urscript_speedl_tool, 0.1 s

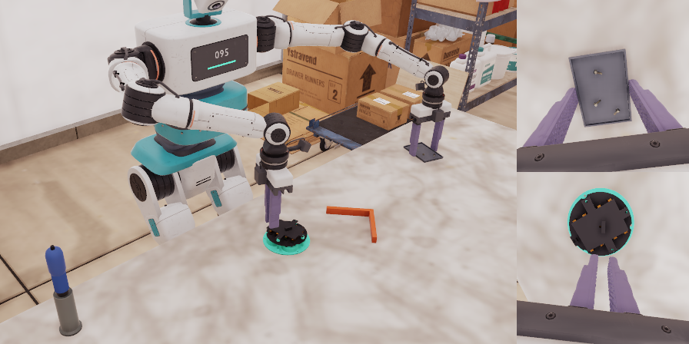R 43 826 1146, -1 100 1, 35 1 -94, 16. L 566 888 1647, 0 100 0, 91 0 41, 78. Base. Camera 911, 1 51 86, 100 -1 0

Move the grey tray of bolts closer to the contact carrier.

speedl(in_tool([0.000, 0.000, 0.000, 0.00, 0.00, 0.00]), a=5) # right
rq_move(224) # right
speedl(in_tool([-0.038, -0.090, -0.144, 0.00, 0.00, 0.00]), a=5) # left
rq_move(112) # left
set_base([0.000, 0.000, 0.00])
